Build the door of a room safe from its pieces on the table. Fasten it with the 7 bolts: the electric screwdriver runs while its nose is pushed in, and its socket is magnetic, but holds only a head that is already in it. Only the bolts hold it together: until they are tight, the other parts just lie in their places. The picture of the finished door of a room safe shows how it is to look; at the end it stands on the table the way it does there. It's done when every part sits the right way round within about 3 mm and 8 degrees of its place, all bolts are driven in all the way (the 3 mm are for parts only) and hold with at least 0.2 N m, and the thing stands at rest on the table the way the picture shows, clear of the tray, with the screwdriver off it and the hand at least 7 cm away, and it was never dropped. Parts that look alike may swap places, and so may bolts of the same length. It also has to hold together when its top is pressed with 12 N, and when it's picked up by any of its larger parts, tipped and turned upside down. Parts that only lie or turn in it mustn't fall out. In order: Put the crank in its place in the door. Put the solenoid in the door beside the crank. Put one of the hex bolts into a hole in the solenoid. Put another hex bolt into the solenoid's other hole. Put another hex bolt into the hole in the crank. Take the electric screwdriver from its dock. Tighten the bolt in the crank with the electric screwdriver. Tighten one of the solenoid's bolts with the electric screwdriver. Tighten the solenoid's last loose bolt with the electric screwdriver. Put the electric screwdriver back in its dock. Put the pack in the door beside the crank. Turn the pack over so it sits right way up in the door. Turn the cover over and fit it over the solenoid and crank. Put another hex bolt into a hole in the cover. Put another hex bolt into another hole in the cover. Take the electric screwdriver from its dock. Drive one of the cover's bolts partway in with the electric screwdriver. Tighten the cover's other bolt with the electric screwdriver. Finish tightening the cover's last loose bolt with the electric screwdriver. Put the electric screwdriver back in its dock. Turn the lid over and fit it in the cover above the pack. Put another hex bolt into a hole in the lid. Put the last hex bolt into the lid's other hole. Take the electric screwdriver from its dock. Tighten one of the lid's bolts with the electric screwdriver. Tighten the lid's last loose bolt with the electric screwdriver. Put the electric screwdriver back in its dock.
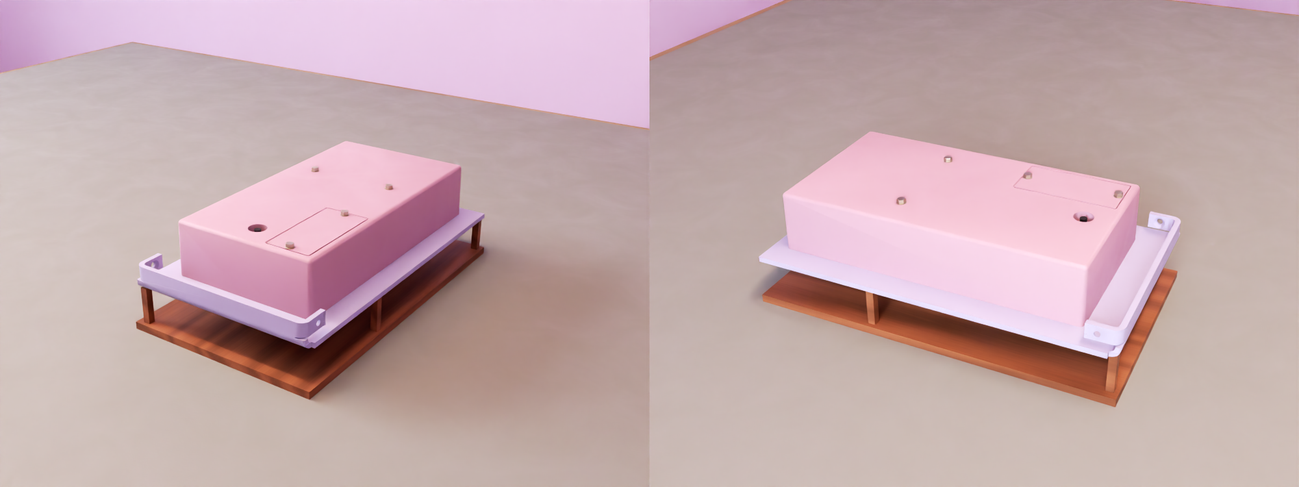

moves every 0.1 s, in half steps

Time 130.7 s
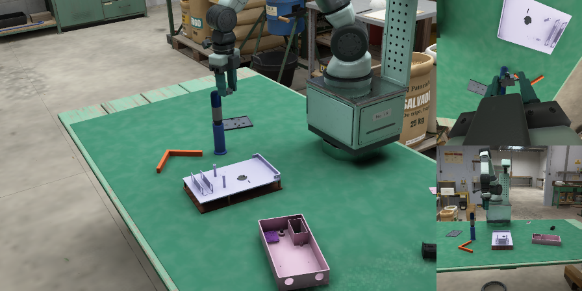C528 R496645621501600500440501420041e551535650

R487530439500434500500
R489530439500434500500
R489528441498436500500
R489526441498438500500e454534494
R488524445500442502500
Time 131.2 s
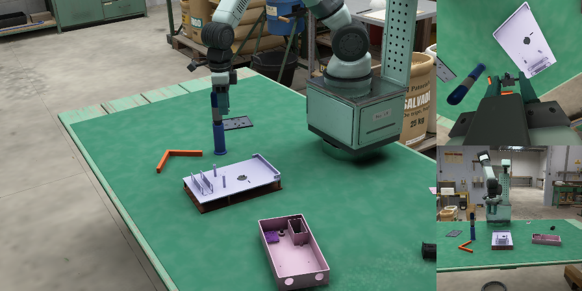C528 R493653605501600501497501400041e539543647

R489528449500446502500
R490536453500452500500
R492562465500462500500
R496592476498472500500
R498606488498484500500
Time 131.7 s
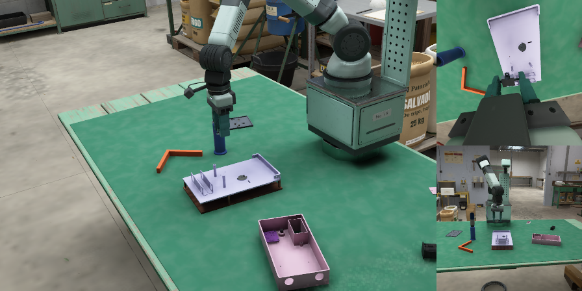C528 R490668594500600501537501407041e526555642

R499600494
R498592498
R496576501
R498564502
R500554500
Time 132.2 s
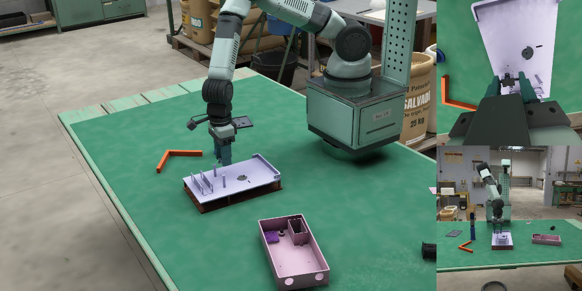C528 R490691593500600501539501408041e517569636

R500540500
R502530502
R500516500
hold
hold
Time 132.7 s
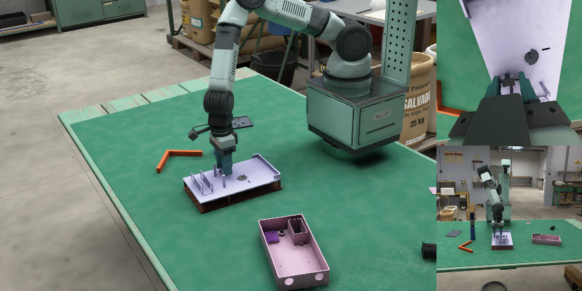C528 R490698593500600501539501408041e515573634

hold
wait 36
R502504500
R502506498
R502506498
R500506498
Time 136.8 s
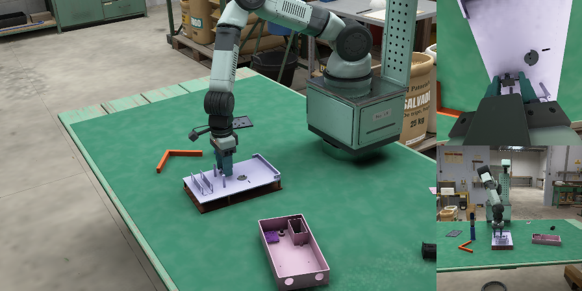C528 R490699593500600501538501408041e515574633

R500502498
hold
hold
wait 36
R500502500
hold
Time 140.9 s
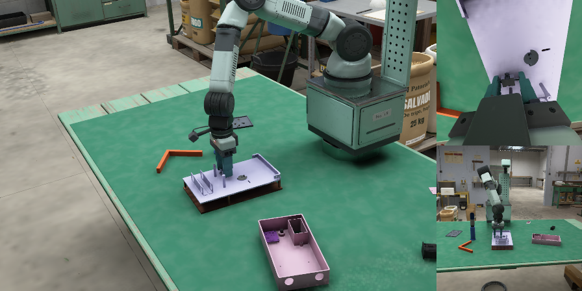C528 R490699593500600501539501408041e514574633

hold
R500502500
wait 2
R500500500
R500502500
hold
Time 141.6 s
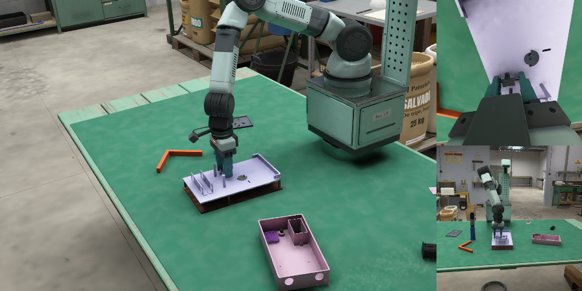C528 R490700593500600501539501408041e514574633

R500502500
hold
hold
R500502500
hold
hold
hold
hold
R500504500
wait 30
R500504500500500500514
R500504500500500500510
hold
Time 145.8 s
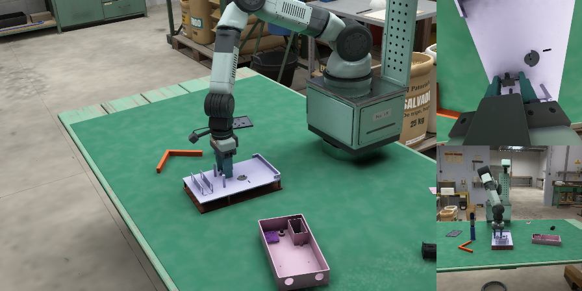C528 R490700593500600501538501408041e514575632

hold
hold
hold
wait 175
R502492500
R502474500
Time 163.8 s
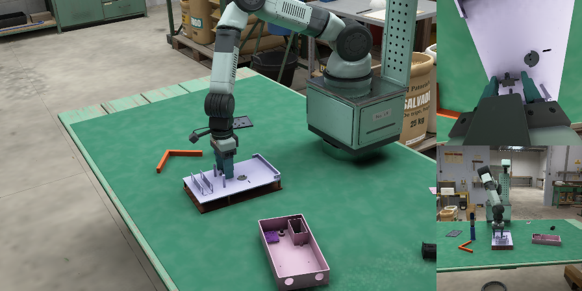C528 R490699593500600501538501408051e514574632

R500454500
R498432500
R498414502
R500402500
R500394502500500500473
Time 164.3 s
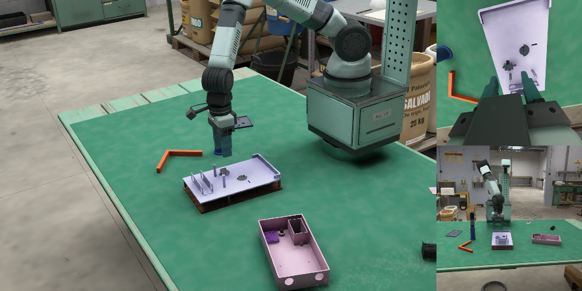C528 R490678593499600501539501408051e521562638

R499394506500502500500
R498400521500510500500
R494412544500520500500
R492430567500528500500
R493446585498536502500
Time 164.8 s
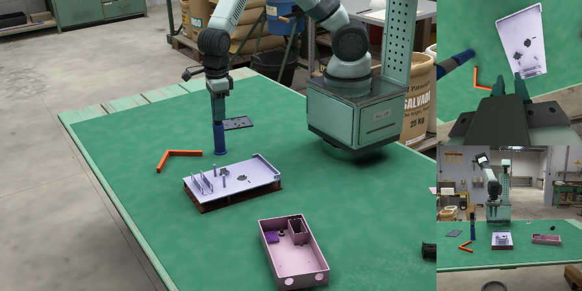C528 R489654604499600501523501403024e534547649

R496460594499540504500
R494462603501544504500
R492464603501544504500
R494468601501544504500
R497474598501544504500
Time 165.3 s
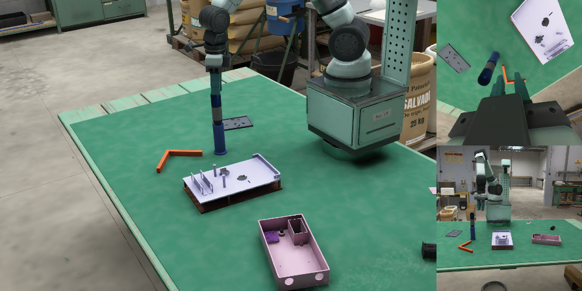C528 R487645631495600501482500402024e548538658

R504482605501548506500
R509490610503550506500
R513494607503548506500
R515498605503548506500
R517500605505548505500
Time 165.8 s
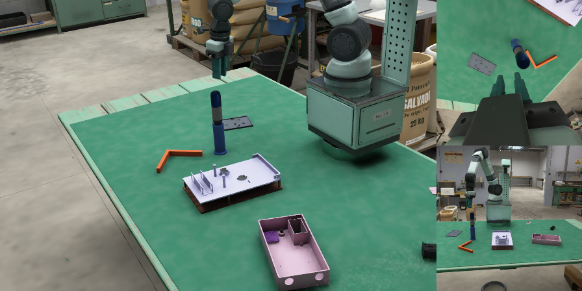C528 R490643660491599507440500420024e558533663

R519506604505548505500
R520514602505548505500
R524524601505548503500
R530534598507548503500
R531538596506546501500
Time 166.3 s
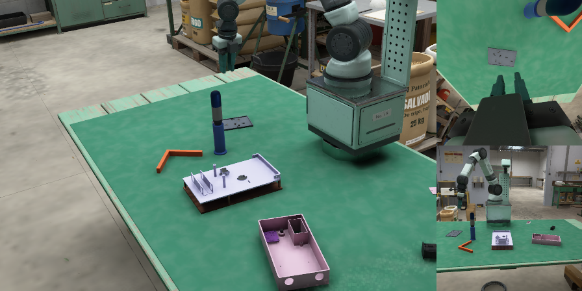C528 R497649687492599515411500453024e559534667

R527536595504544501500
R527542597504544501500
R527552585504540501500
R524568569504532501500
R516586546504520501500
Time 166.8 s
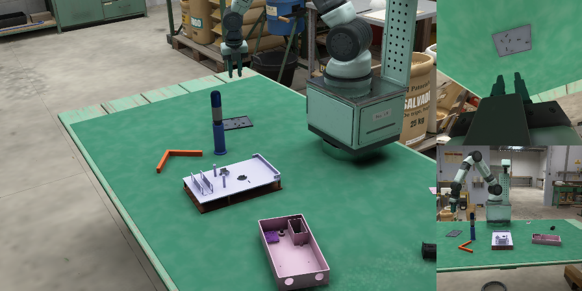C528 R504664709498598520401500488024e552540676

R509598527502512500500
R500600512502504500500
R499596504
R498584500
R500574500
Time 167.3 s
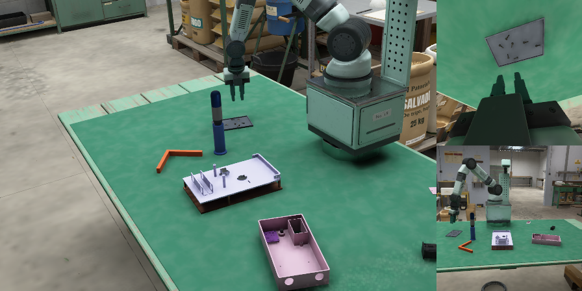C528 R504689712499598521400500491024e534556680

R500558500
R502546500
R500534500
R498522500
R500510500
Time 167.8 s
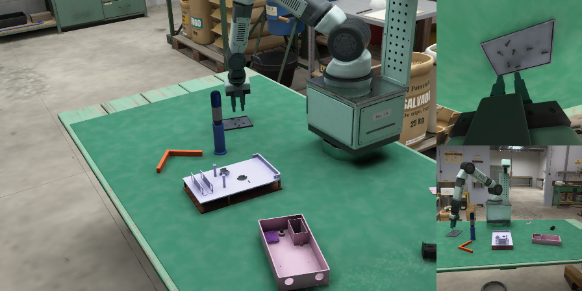C528 R504699712498598521400500491024e527565680

hold
hold
R500500500
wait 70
R500502500500500500488
R498514502
R497526505
R497534507
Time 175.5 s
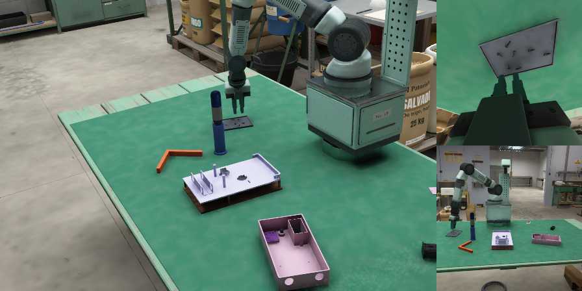C528 R504702713499598521400501491012e525568681

R497534507
R499530506
R501520504
R500510502
hold
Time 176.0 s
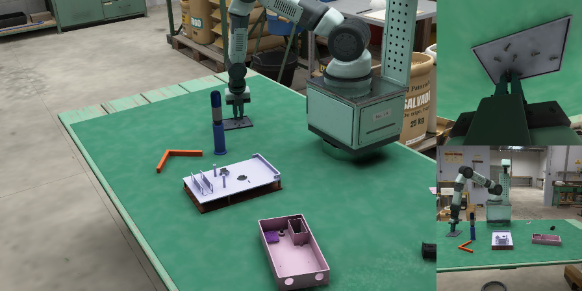C528 R504708714498598521400500491012e522574681

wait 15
R498502500
hold
hold
R500502500
hold
hold
R500502500
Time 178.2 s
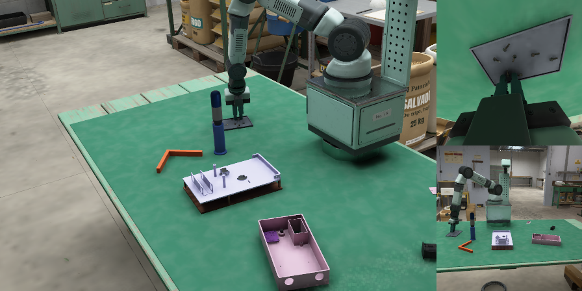C528 R504709714498598521400500491012e522574681

R500502500500498500488
hold
R500502500500500500500
hold
hold
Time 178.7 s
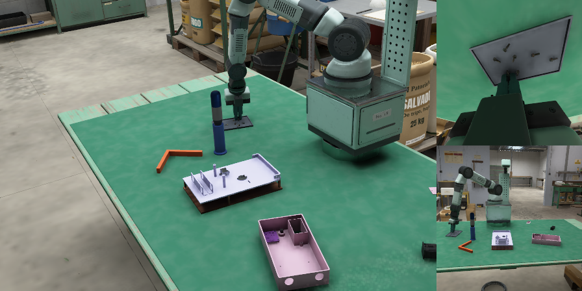C528 R504709714498598521400500490006e522574681

hold
R500504500
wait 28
R500502500
R500488500e512488510
R500468500
R500440500
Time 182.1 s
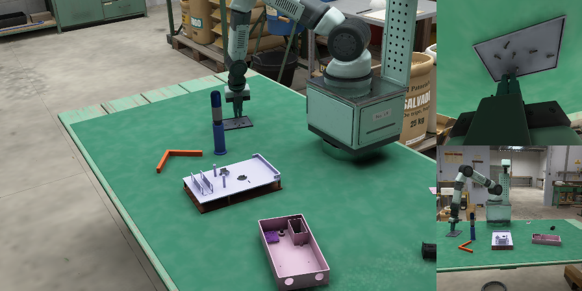C528 R504704714498598521400500490006e524571683

R500420498
R500406500e562426505
R498398500
R500396500
R500392500
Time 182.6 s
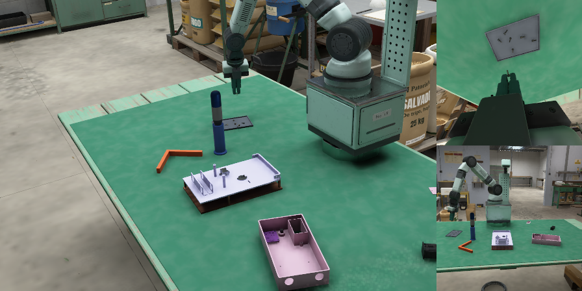C528 R504678714498598521400500490006e540552683

R500394500
R500394498
R499398492500506500500
R495398485500514500500
R493414473500526500500
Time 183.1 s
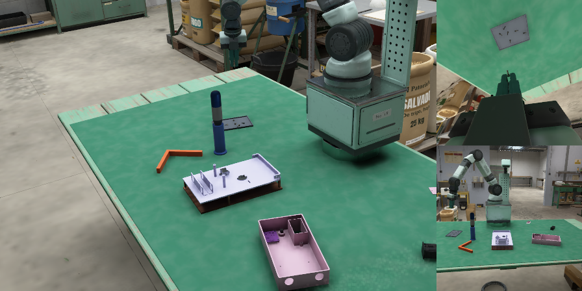C528 R503649711499598521400500497006e558538677

R491434461502538500500
R485450452504548499500
R482458446504554497500
R484462442504560497500
R485464440504564497500
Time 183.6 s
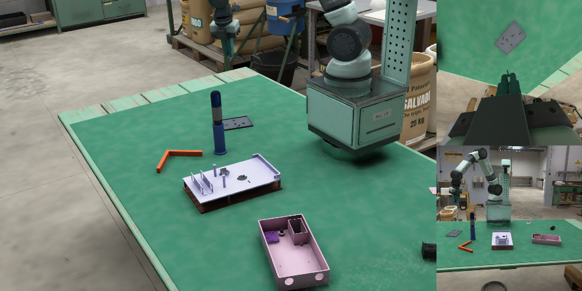C528 R499637697511597522410500545006e558534666

R483462438504564497500
R478460435504566497500
R480460434504566497500
R482462432503564495500
R486470431505564491500
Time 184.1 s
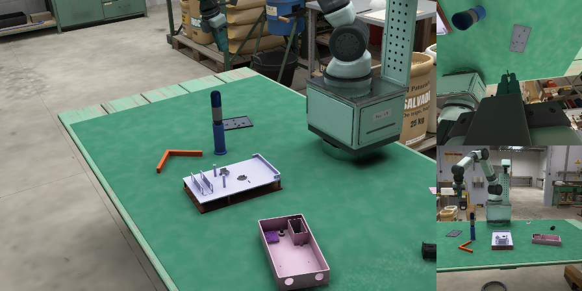C528 R494626679526596514452500588006e553535659

R488480433505564485500
R492490432505564481500
R494494430504562477500
R494496430502560475500
R493498428499560474500
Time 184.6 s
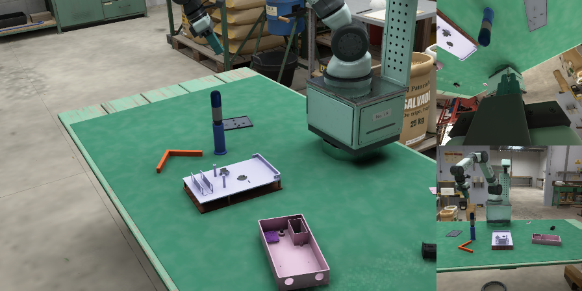C528 R492623661548588496509500600006e541542655

R493498428495562474500
R493498428493560475500
R491496428490560477500
R491496424488562478500e486514513
R489500425484562478500
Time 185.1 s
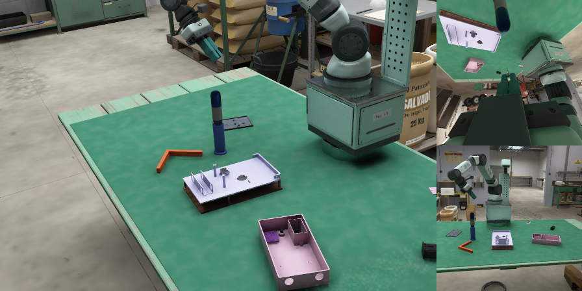C528 R490623641554574460560499580006e534548655

R489506425480560479500
R491514424476560480500
R495520424472560481500
R495526426471558485500
R493530428469556487500
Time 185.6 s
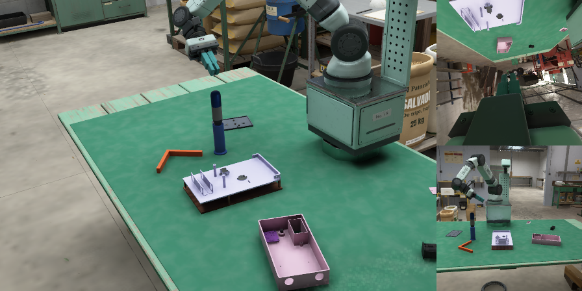C528 R488627620533551420593499538006e533549658

R492530430466556492500
R490528433464558494500
R488526435465558498500
R488528435468556502500
R489528437468554506500
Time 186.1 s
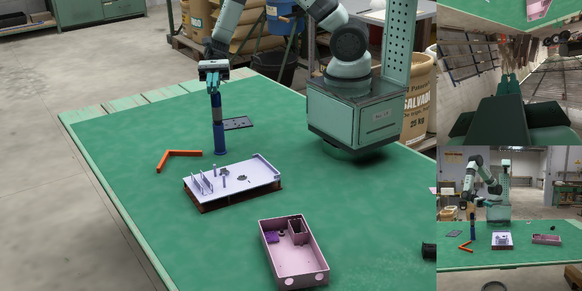C528 R485634602488520403599499487006e532551662

R490530443471552507500
R492540453475546509500
R495554460479538510500
R497576472485528509500
R500594486493518505500
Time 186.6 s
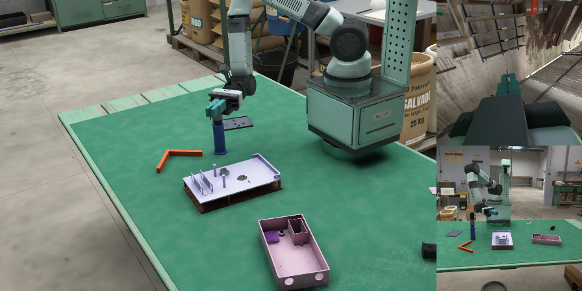C528 R482647592455500411589500455006e519568664

R499602494
R497604496
R498594498
R500582500
R500568498
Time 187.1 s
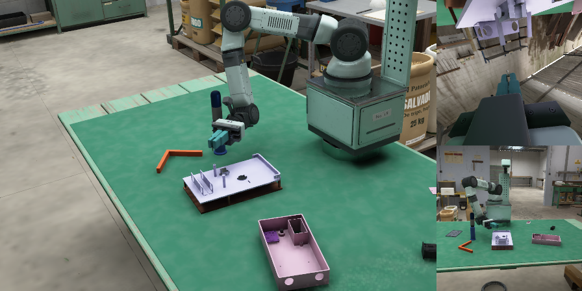C528 R482674591452498412588501452006e508595664

R500554498
R502542498
R502530500
R500516500
hold
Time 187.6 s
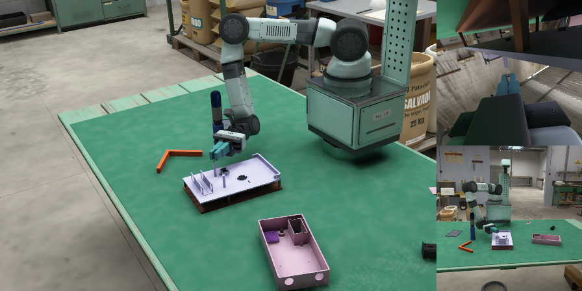C528 R482683590452499412588501452006e506605663

hold
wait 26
R500502500
R500504498
R502506498
R502506498
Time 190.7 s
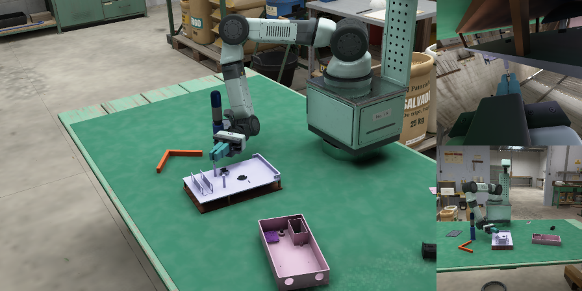C528 R482683590452499412588501452006e506605663

hold
R500502500
hold
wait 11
R500502500502500500500
hold
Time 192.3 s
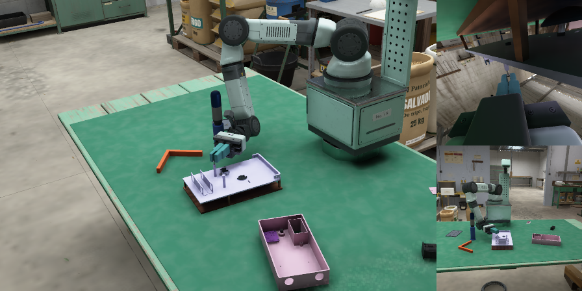C528 R482684590452500412588501452006e506606663

R500502500502500500500
R500502500
R500502500
R500504500
hold
R500502500
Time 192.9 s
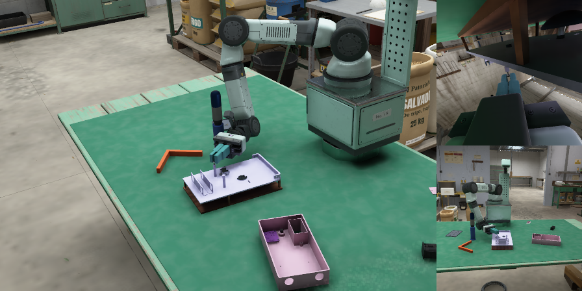C528 R482685590452500412588501452006e506606663

R500502500
hold
R500502500
R500504500
hold
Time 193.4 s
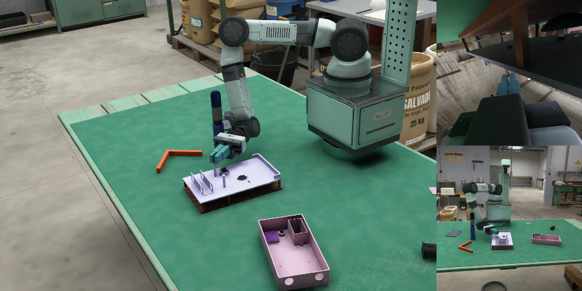C528 R482685590452500412588501452006e506607663

R500502500
hold
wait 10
Re507514539
hold
R500504500
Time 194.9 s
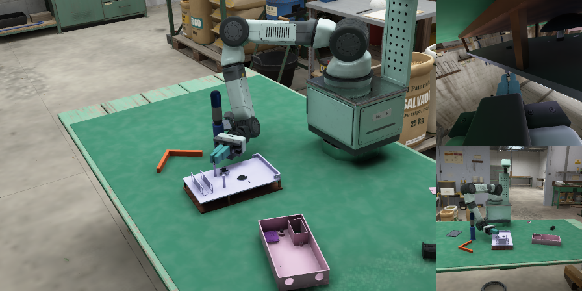C528 R482685590452500412588501452006e507608668

hold
hold
hold
R500504500502500498514
R500504500502500498508
hold
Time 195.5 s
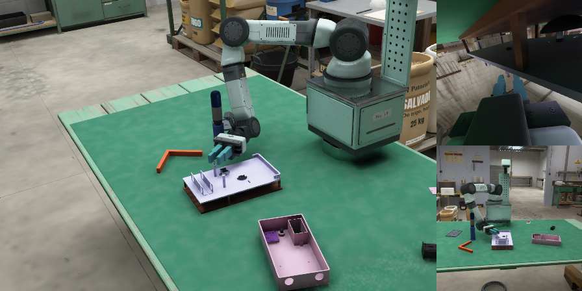C528 R482686590452500412588501452014e507608668

hold
hold
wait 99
R500488500
R502472502
R503450504
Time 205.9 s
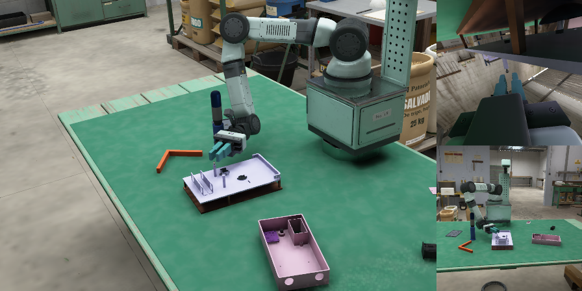C528 R482683590452501412588501452014e507606668

R503428506500500500503
R505412505
R509402505498496498500
R517416495495488493500
R532436484493480483500
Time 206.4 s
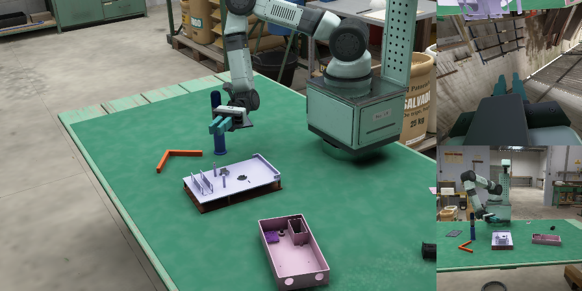C528 R486660590458501409590496458017e513584670

R542456476500470476500
R548470471509464472500
R552478470523460469500
R554486474534460472500
R554494484542460472500
